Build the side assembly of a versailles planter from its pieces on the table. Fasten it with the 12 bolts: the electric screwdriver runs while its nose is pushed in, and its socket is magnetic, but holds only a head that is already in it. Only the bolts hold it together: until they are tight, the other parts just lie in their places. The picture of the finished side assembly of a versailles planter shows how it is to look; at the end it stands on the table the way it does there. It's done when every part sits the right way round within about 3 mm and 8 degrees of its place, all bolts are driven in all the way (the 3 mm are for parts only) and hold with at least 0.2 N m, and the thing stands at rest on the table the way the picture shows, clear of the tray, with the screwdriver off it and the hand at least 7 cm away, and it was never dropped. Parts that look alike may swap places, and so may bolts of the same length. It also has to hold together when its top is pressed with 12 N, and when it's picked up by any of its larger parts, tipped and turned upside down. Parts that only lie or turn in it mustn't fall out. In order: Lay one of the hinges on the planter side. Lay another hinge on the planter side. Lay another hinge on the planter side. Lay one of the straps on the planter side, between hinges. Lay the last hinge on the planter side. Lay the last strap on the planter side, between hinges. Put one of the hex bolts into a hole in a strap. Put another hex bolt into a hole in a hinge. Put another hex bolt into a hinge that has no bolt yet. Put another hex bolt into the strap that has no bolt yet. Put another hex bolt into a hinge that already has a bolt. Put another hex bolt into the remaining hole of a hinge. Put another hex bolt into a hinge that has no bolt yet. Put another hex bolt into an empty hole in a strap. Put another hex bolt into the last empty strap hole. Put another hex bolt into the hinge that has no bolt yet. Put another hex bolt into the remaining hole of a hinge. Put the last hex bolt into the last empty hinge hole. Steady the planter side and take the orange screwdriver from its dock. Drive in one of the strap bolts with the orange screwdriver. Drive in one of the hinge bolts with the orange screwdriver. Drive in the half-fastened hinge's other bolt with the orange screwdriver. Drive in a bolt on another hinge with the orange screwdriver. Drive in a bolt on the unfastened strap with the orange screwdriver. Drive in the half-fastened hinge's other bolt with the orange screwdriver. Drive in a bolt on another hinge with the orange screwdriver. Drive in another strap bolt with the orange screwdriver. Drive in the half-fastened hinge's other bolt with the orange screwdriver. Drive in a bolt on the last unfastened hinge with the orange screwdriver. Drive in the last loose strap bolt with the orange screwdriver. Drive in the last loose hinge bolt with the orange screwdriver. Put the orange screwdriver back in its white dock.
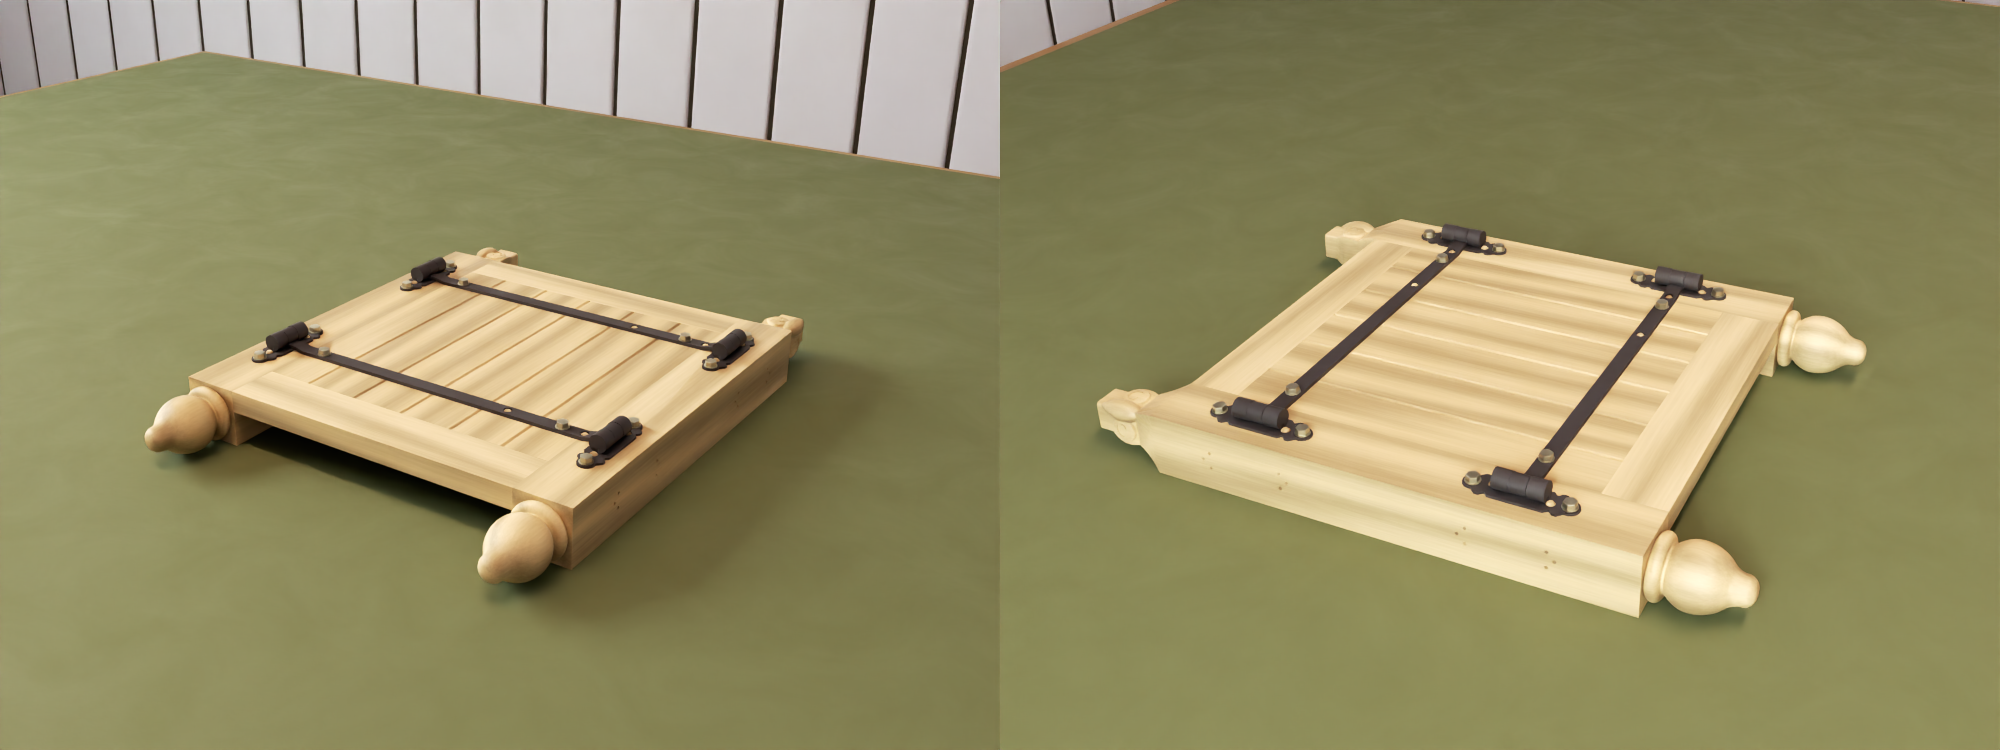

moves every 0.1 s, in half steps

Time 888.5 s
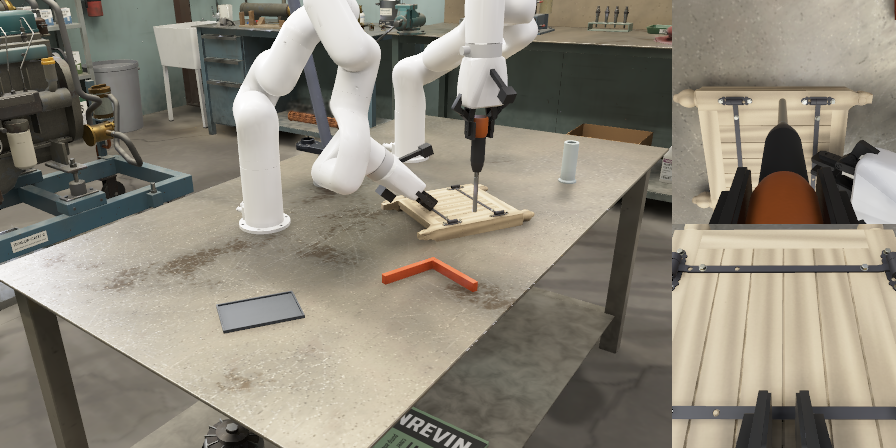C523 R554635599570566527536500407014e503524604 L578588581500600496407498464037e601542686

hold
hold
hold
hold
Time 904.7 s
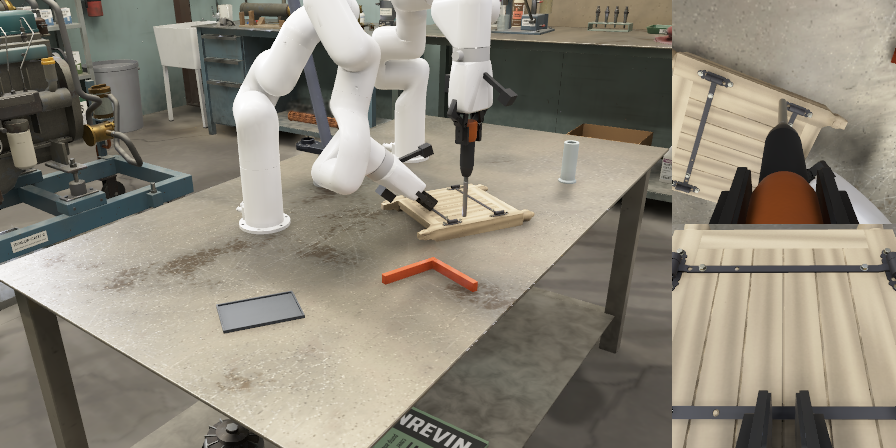C523 R554635599570566527536501407014e503524604 L572589578501600496426498432037e555521686

hold
hold
hold
hold
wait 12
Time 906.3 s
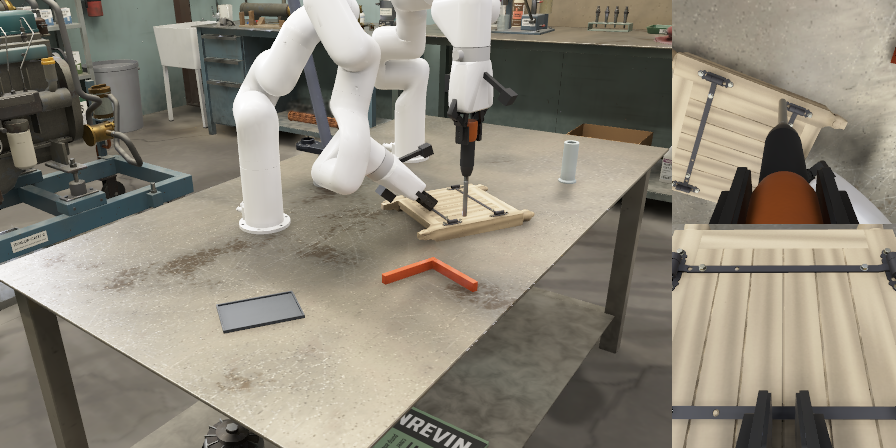C523 R554635599570566527536501407014e503524604 L572589578501600496426498432037e555521686

hold
hold
hold
hold
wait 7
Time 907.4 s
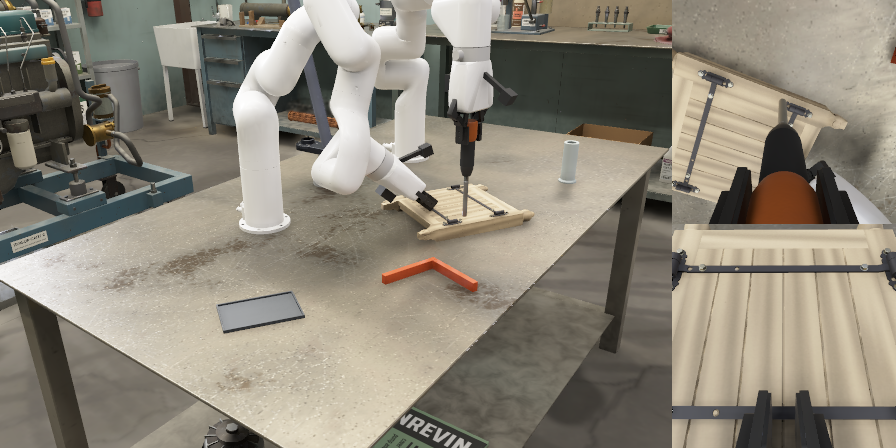C523 R554635599570566527536501407014e503524604 L572589578501600496426498432037e555521686

hold
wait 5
L496500502
L492502506
L490502510
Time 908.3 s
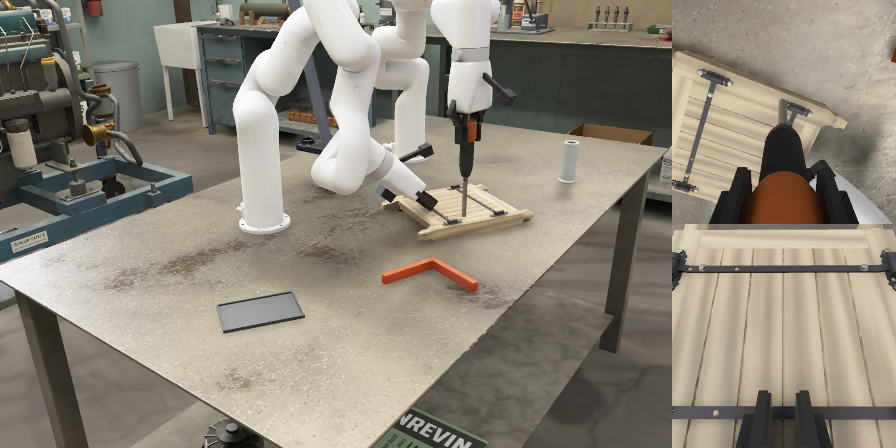C523 R554635599570566527536501407014e503524604 L571589579501600496426498432037e555521686

L490504510
L492506508
L494508504
L498502500
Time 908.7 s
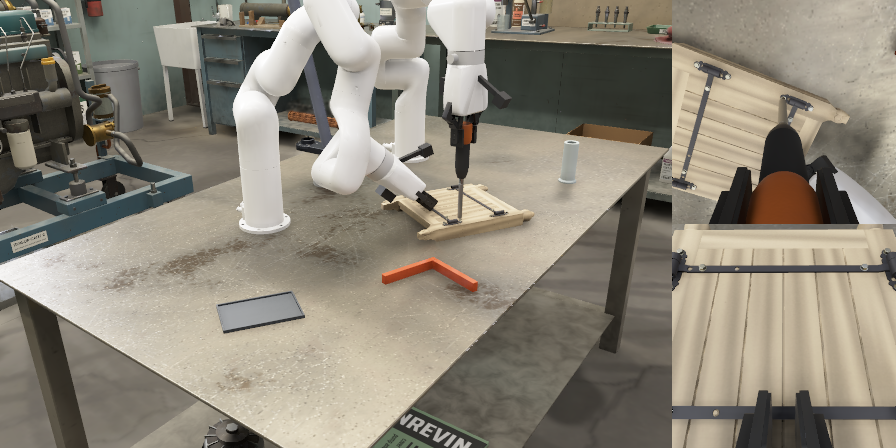C523 R554635599570566527536501407014e503524604 L570591580501600496426498432037e554520688

L500500498
L502504498
L502506500
L500506500
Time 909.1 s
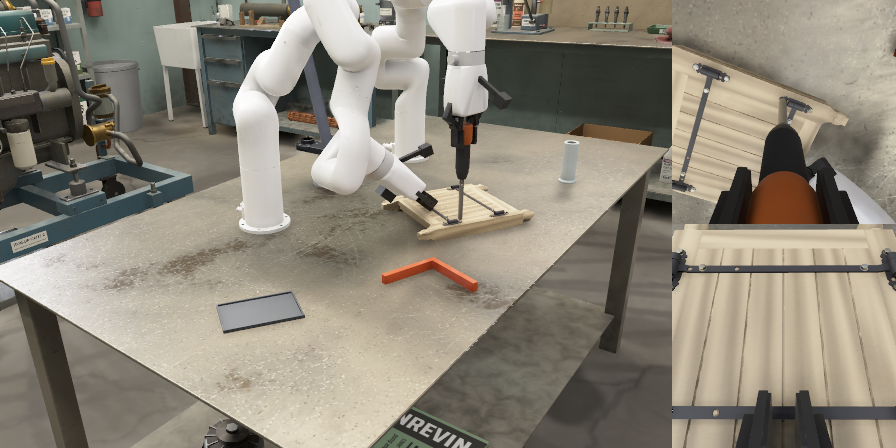C523 R554635599570566527536500407014e503524604 L570591580501600496426498432037e554520688

L500508502
L498510500
L500510500
L500510500
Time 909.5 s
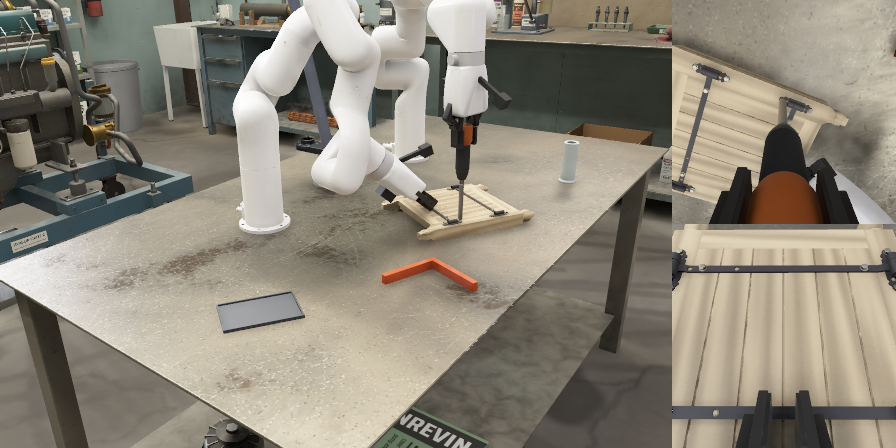C523 R554635599570566527536500407014e503524604 L570592580501600496426498432037e554520687

hold
L500512502
hold
L500514502
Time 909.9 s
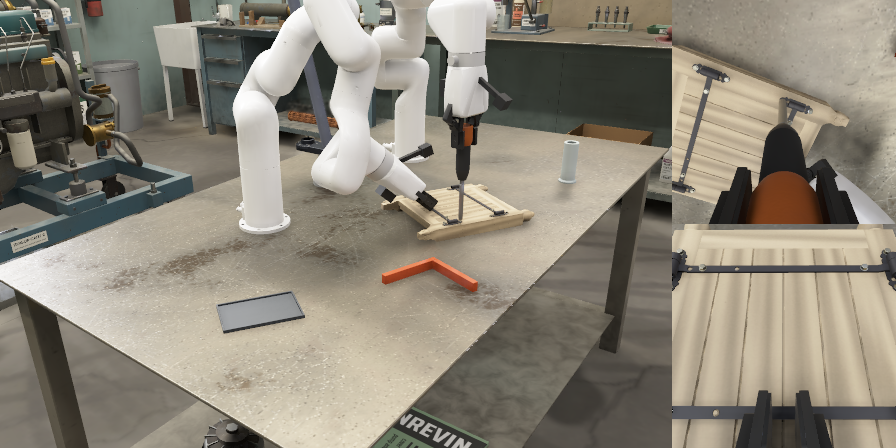C523 R554635599570566527536501407014e503524604 L570592579501600496426498432037e554520687

L500514502
L500514502
hold
L500514502
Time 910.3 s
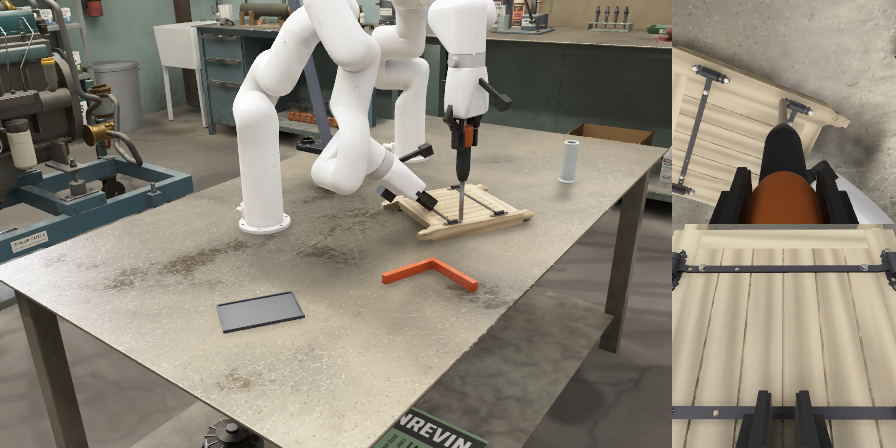C523 R554635599570566527536500407014e503524604 L570592580501600496426498432037e554520688

hold
hold
L498514502
hold
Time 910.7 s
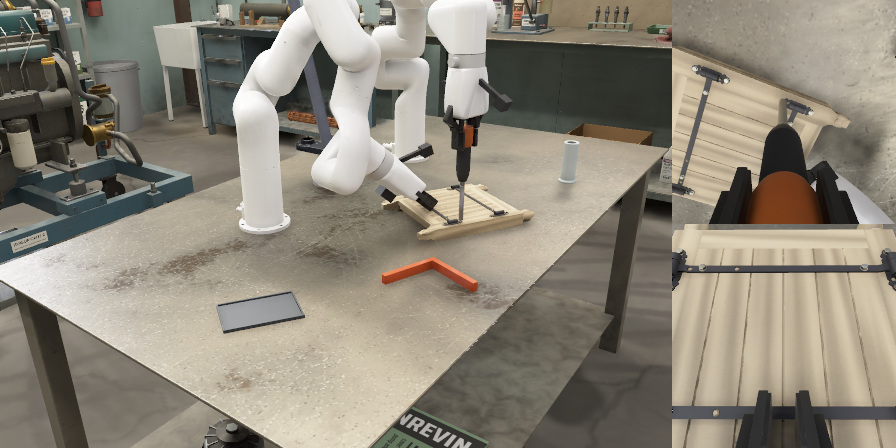C523 R554635599570566527536500407014e503524604 L570593580501600496426498432037e555520688

hold
hold
hold
hold
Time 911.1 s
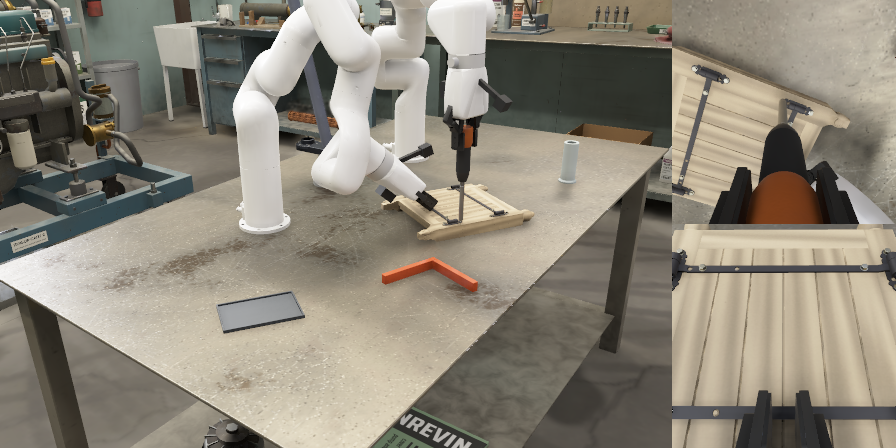C523 R554635599570566527536500407014e503524604 L570593580501600496426498432037e554520687

hold
hold
hold
hold
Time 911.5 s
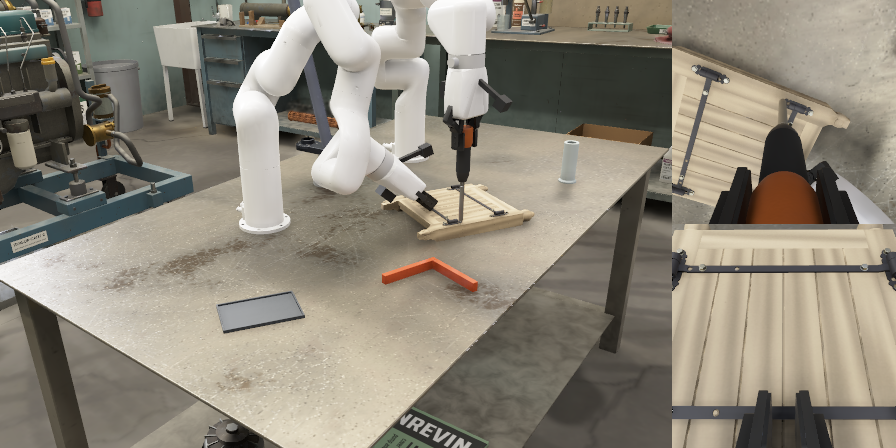C523 R554635599570566527536500407014e503524604 L570593580501600496426498432037e554520687

hold
hold
hold
hold
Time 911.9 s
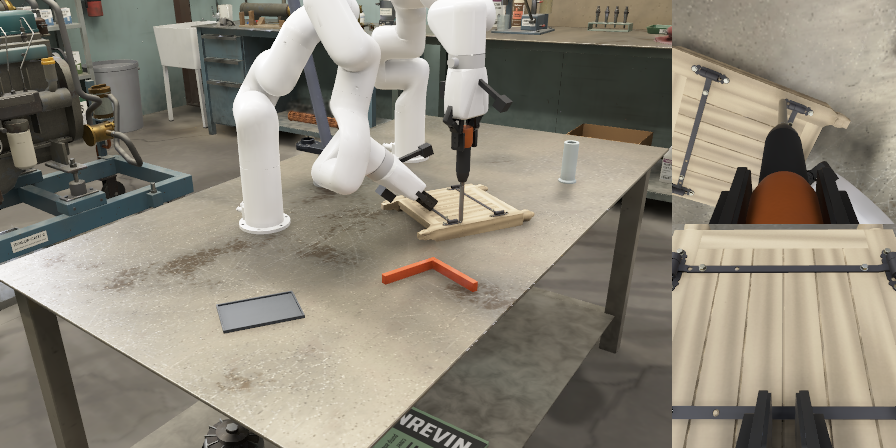C523 R554635599570566527536500407014e503524604 L570593580501600496426498432037e554520687

hold
hold
hold
hold
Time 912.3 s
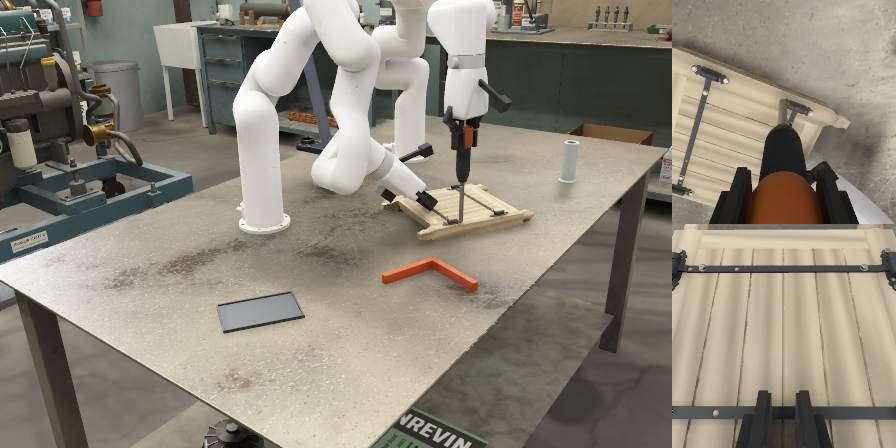C523 R554635599570566527536500407014e503524604 L570593580501600496426498432037e554520688

hold
hold
hold
hold
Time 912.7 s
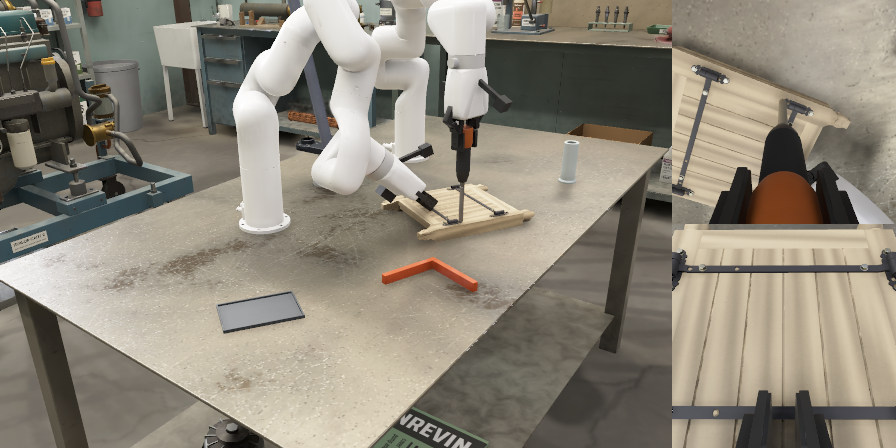C523 R554635599570566527536500407014e503524604 L570593580501600496426498432037e554520688

hold
hold
hold
hold
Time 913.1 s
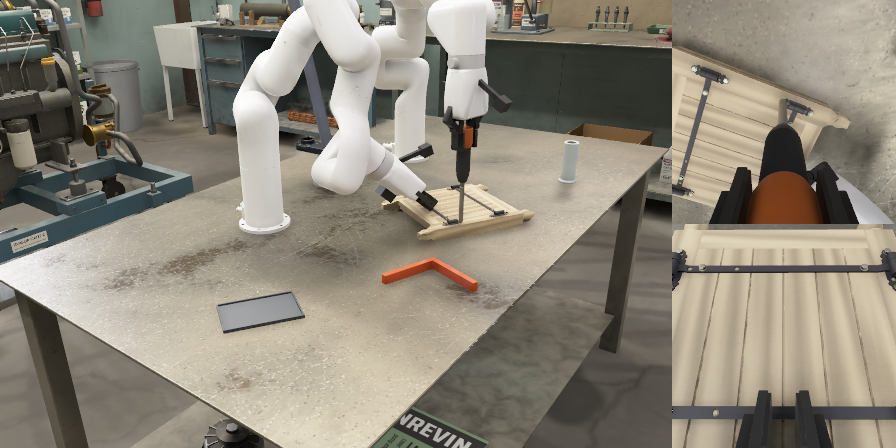C523 R554635599570566527536500407014e503524604 L570593580501600496426498432037e554520688

hold
hold
hold
hold
L498514502
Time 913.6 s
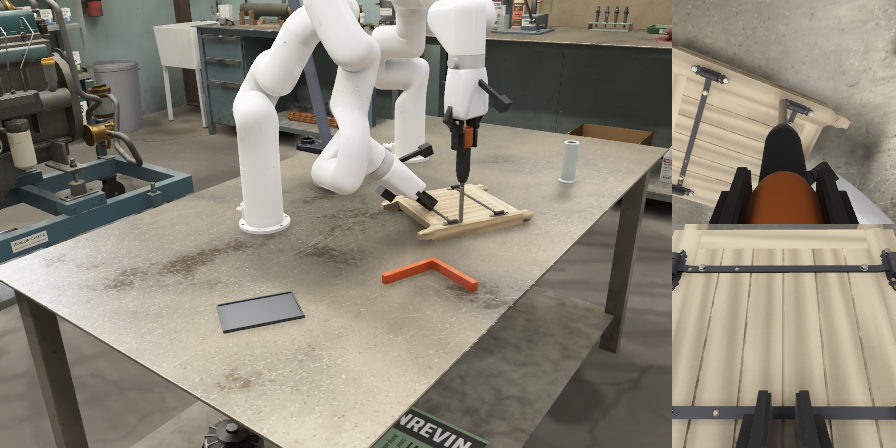C523 R554635599570566527536500407014e503524604 L570593580501600496426498432037e554520688

hold
L498516502
hold
L498516502
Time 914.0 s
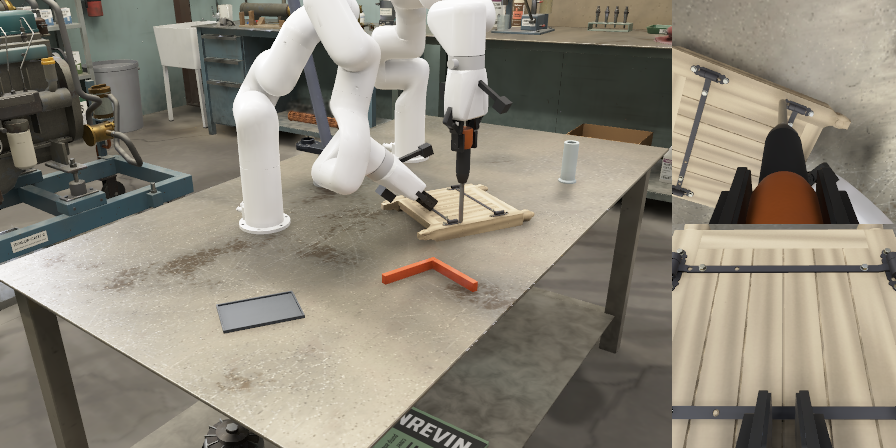C523 R554635599570566527536500407014e503524604 L570594580501600496426498432037e554520687

hold
hold
hold
hold
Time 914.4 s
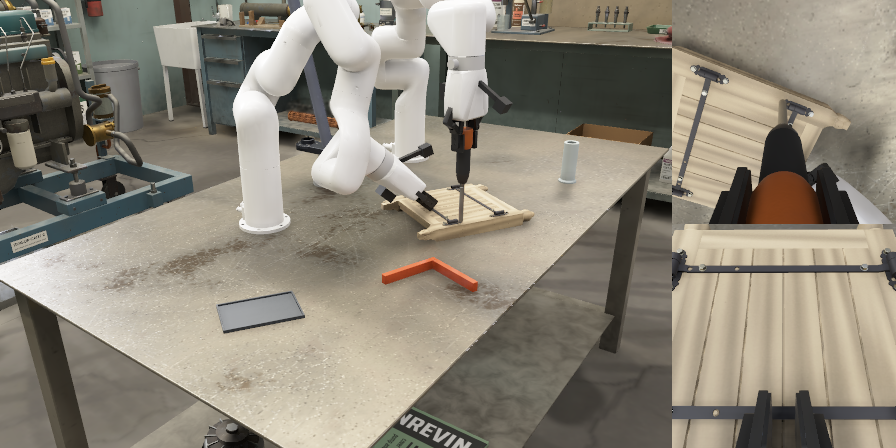C523 R554635599570566527536500407014e503524604 L570594580501600496427498432037e554520687

hold
L498516502
hold
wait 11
L498510502
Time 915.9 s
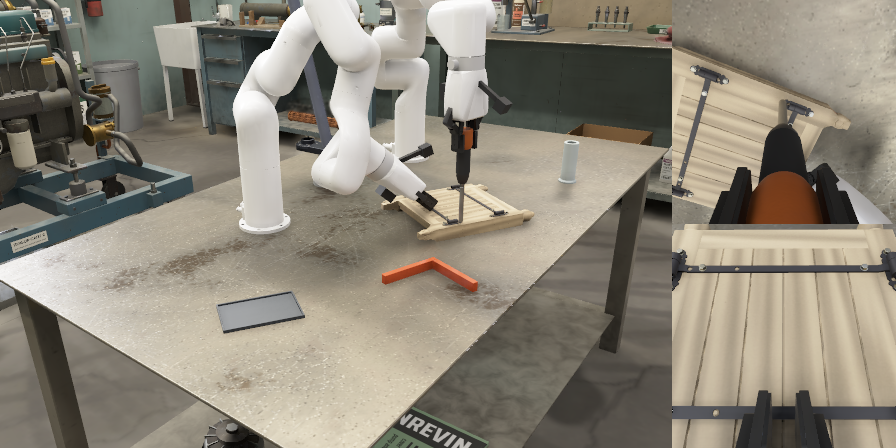C523 R554635599570566527536500407014e503524604 L570594580501600496426498432037e554520687

L498494504
L494478504
L488470506502500502500e492498502
L480460504
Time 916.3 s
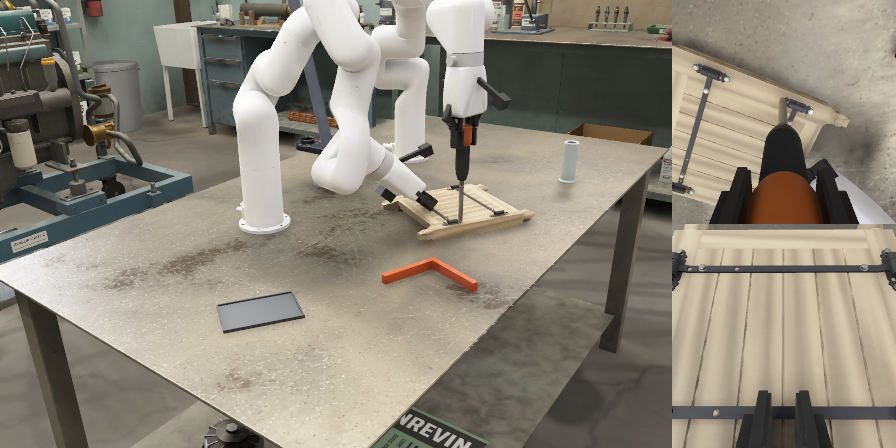C523 R554635599570566527536501407014e503524604 L570592580502600495426498432037e554519688

L478474505
L480496508
L482502506
L490500502500500500500
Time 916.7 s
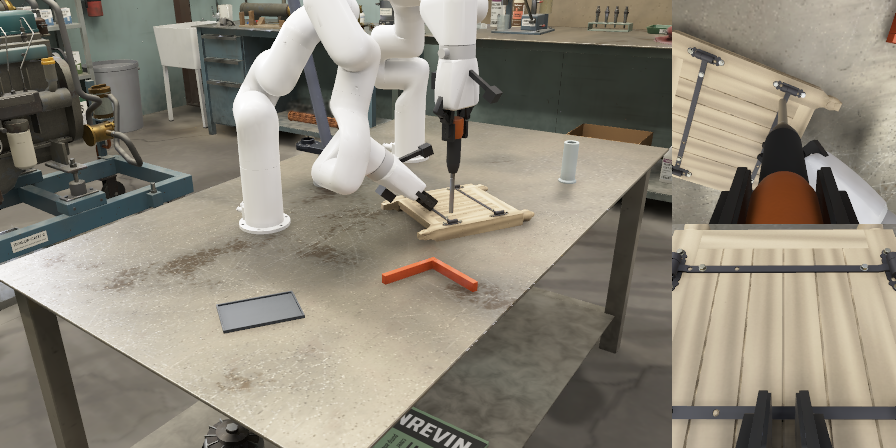C523 R554635599570566527536501407014e503524604 L565588582501600497426498432037e553519690

L496500502
hold
hold
hold
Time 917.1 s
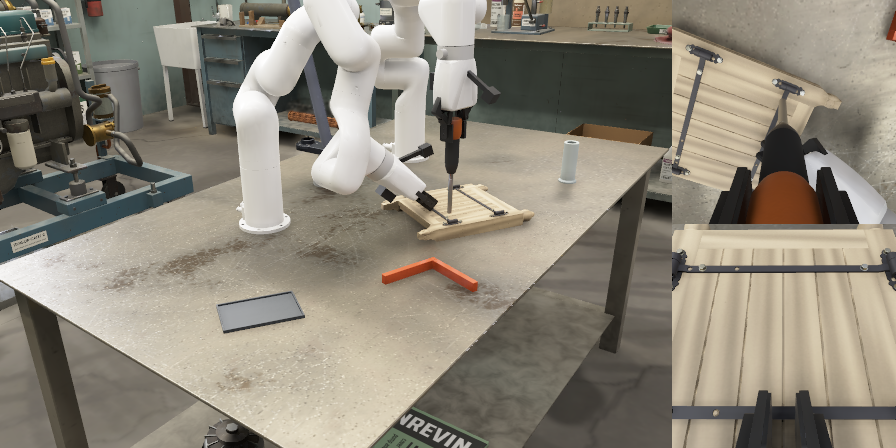C523 R554635599570566527536501407014e503524604 L564589582501600497426498432037e553519690

hold
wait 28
L498500502
L494502506
L492506508
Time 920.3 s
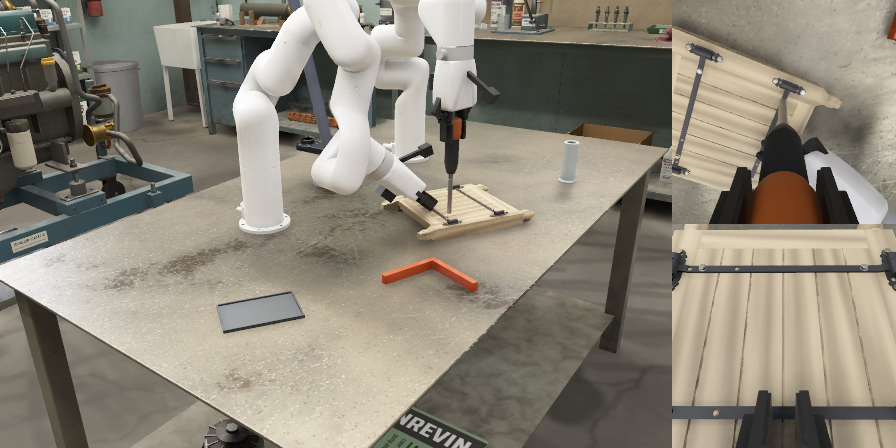C523 R554635599570566527536501407014e503524604 L564589582501600497426499432037e552518690

L494506506500500500500
L498508502
L500508500
L500506500
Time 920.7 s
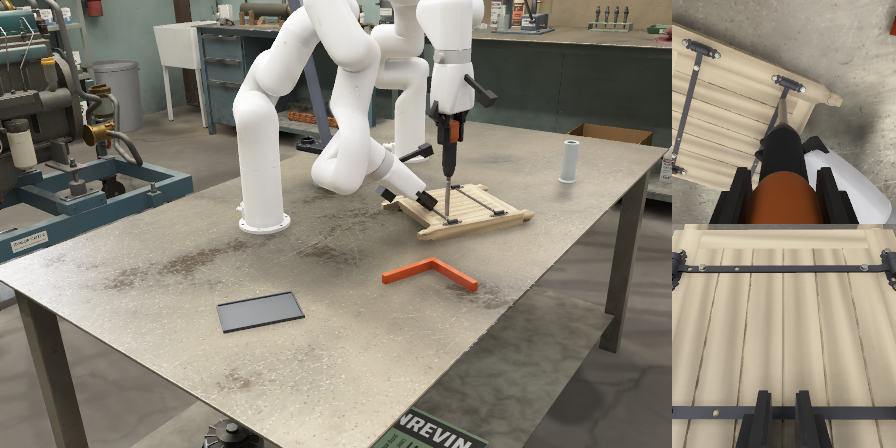C523 R554635599570566527536501407014e503524604 L563591583501600497426499432037e552518691

L500504502
L500504502
L500506502
L500504500
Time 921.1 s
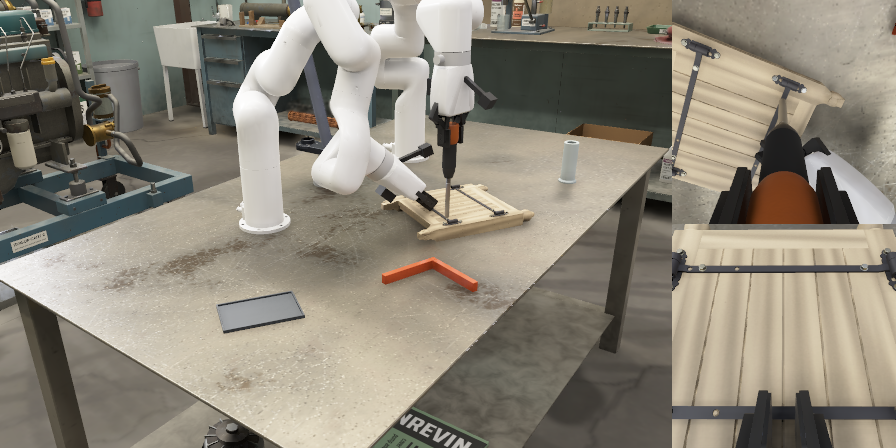C523 R554635599570566527536501407014e503524604 L563592583501600497426498432037e552518691

L502506500
hold
L500508502
L500508502
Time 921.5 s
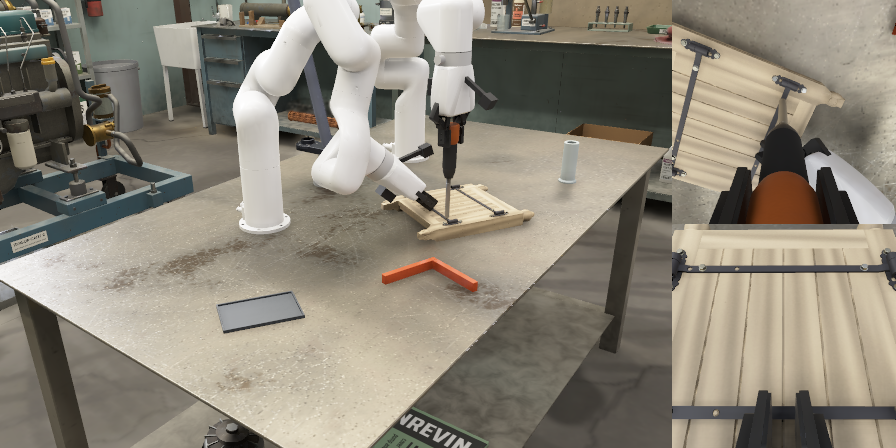C523 R554635599570566527536500407014e503524604 L563592583501600497426498432037e552518691

L500510502
hold
L502512500
hold
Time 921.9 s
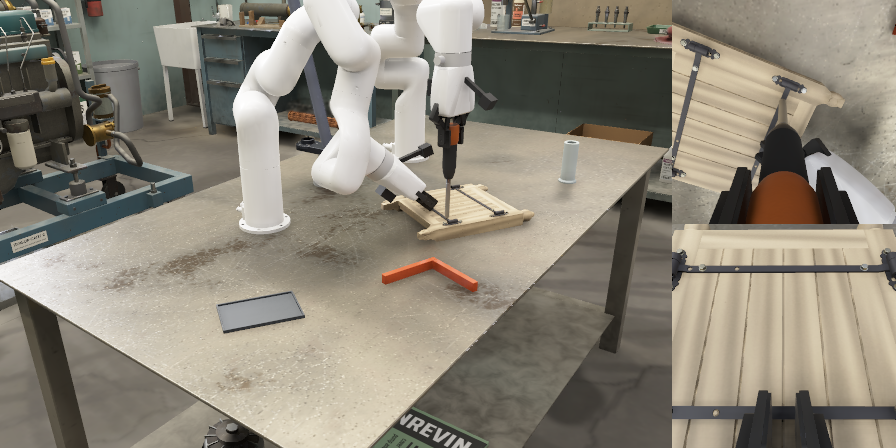C523 R554635599570566527536500407014e503524604 L563592583501600497426498432037e552518691

L500512502
L500512502
hold
L500512500
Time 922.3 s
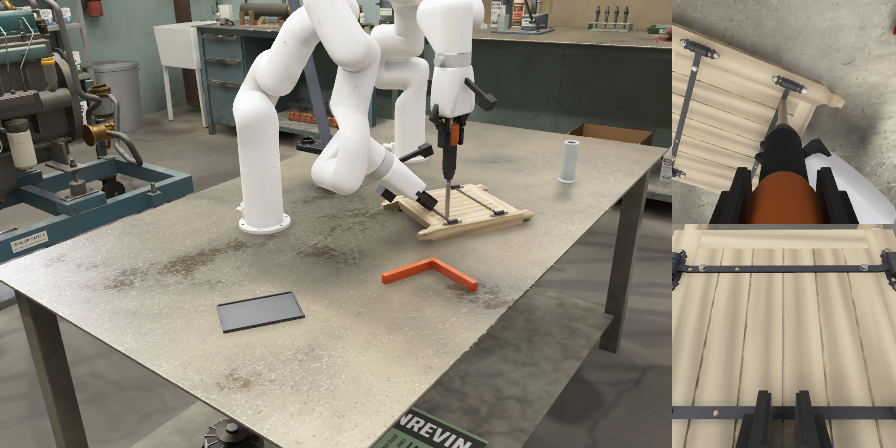C523 R554635599570566527536500407014e503524604 L563592583501600497426498432037e552518691

hold
hold
hold
hold
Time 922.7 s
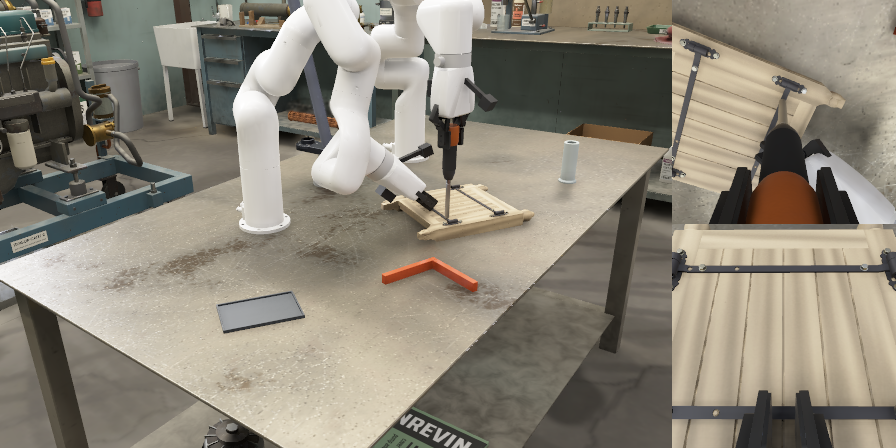C523 R554635599570566527536500407014e503524604 L563593583501600497426499432037e552518690

hold
hold
hold
hold
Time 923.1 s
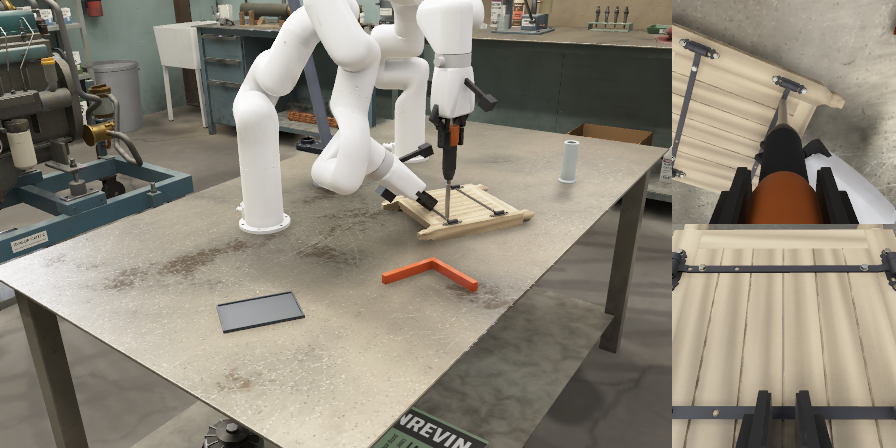C523 R554635599570566527536500407014e503524604 L563593583501600497426499432037e552518690

hold
hold
hold
hold
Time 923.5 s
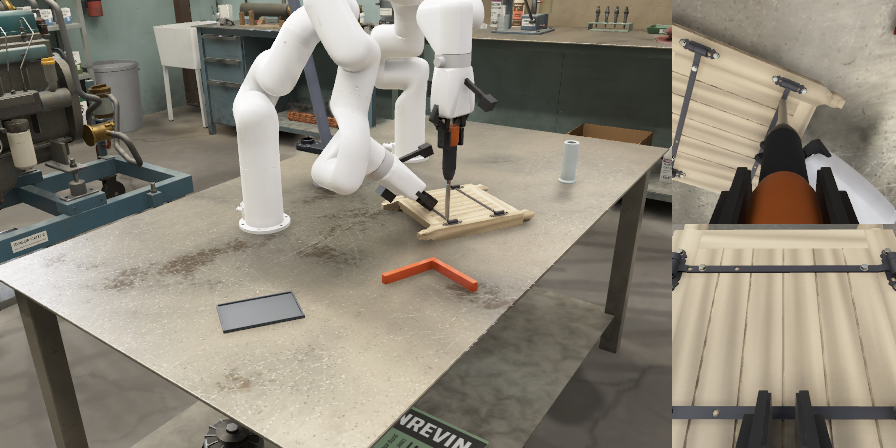C523 R554635599570566527536500407014e503524604 L563593583501600497426499432037e552518690

hold
hold
hold
hold
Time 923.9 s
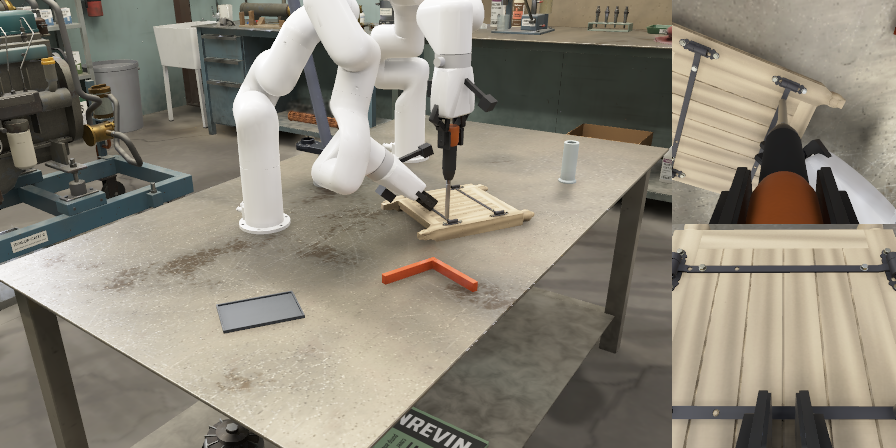C523 R554635599570566527536500407014e503524604 L563593583501600497426499432037e552518690

hold
hold
hold
L500510502
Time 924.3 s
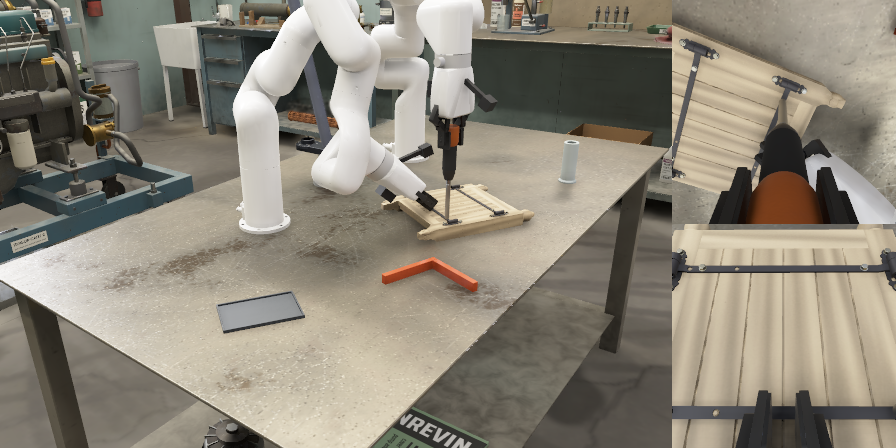C523 R554635599570566527536500407014e503524604 L563593583501600497426499432037e552518690

L500512502
L500514502
hold
L502514502
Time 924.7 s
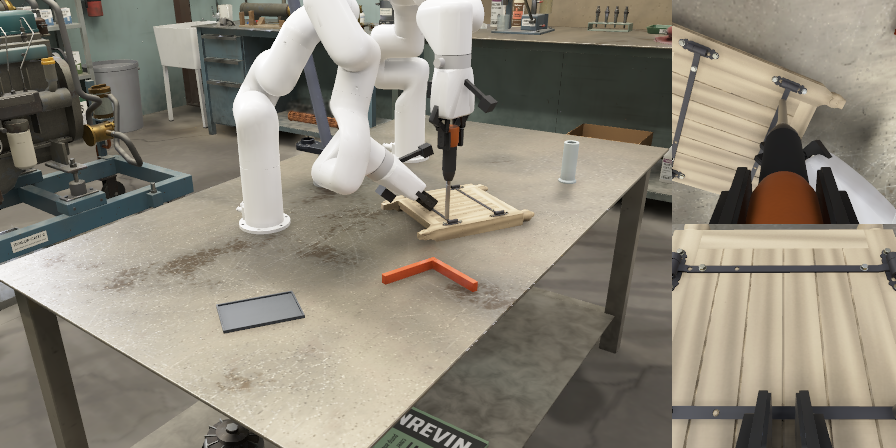C523 R554635599570566527536500407014e503524604 L563593583501600497426499432037e552518691

L500514502
hold
L500514502
hold
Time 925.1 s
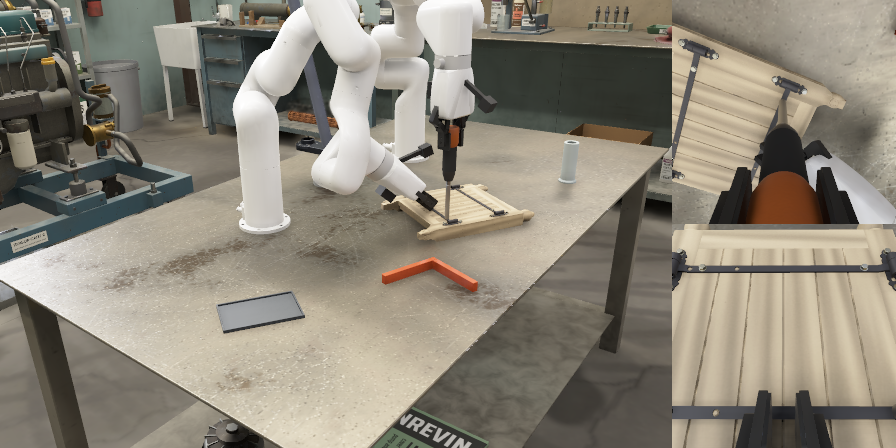C523 R554635599570566527536500407014e503524604 L563593583501600497426498432037e552518690

hold
hold
hold
L500514502
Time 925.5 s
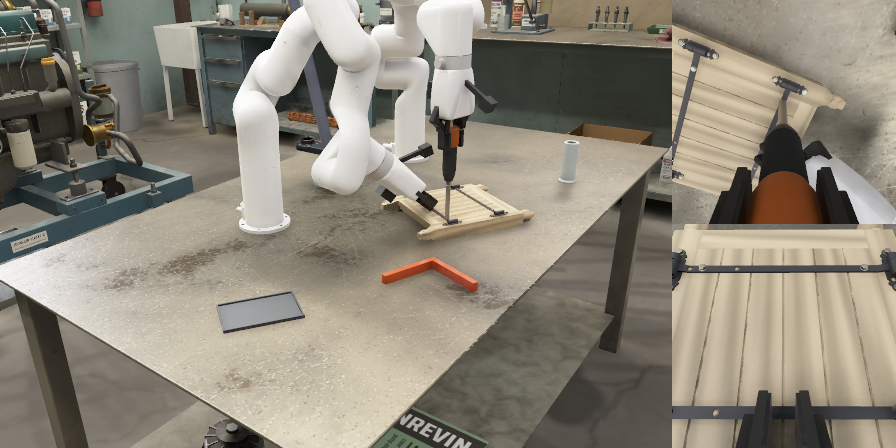C523 R554635599570566527536500407014e503524604 L563594583500600497427498432037e552518691

hold
hold
hold
hold
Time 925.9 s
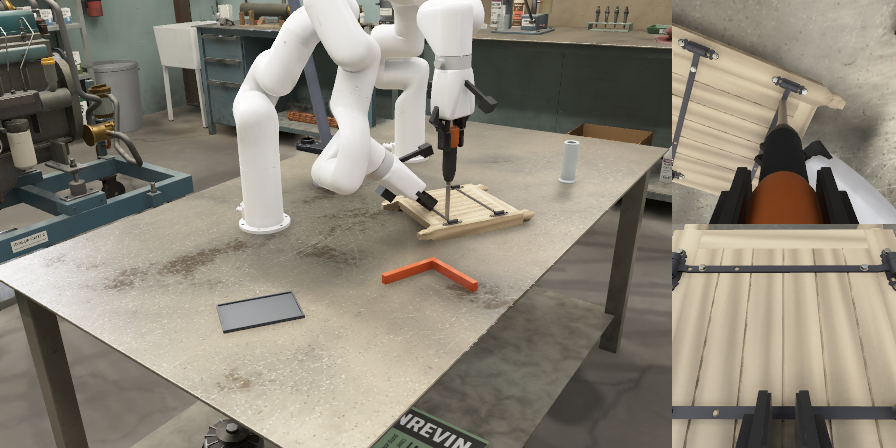C523 R554635599570566527536500407014e503524604 L563594583500600497427498432037e552518691

hold
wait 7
L500502502
L500488502
L500472494
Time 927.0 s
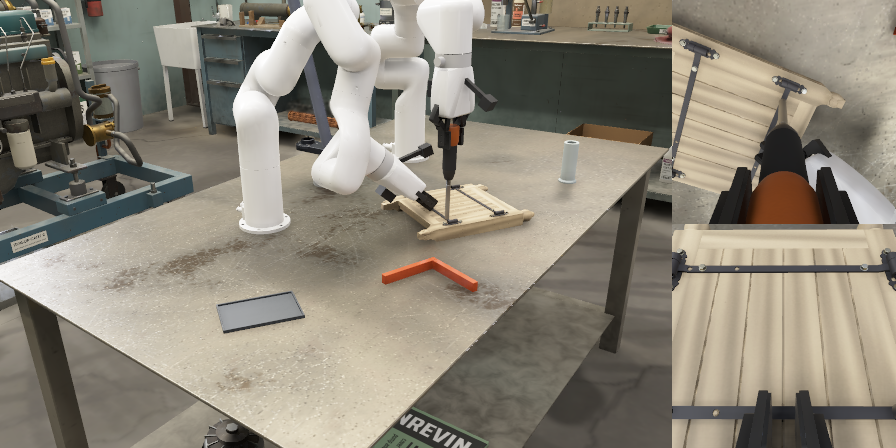C523 R554635599570566527536501407014e503524604 L563593583501600497427498432037e552518691

L498460484
L495464472
L493488468
L495504470
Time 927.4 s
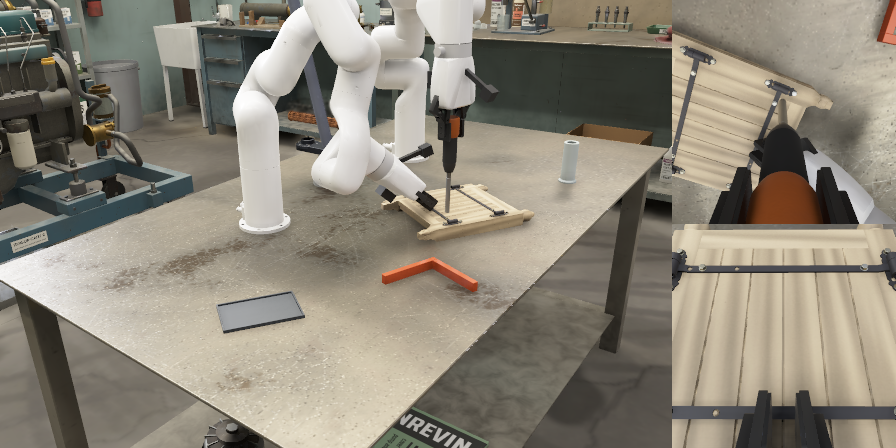C523 R554635599570566527536500407014e503524604 L563588579501600498427499432037e552521687

L495502476
L498498482498500498500
L498502488
L498502492
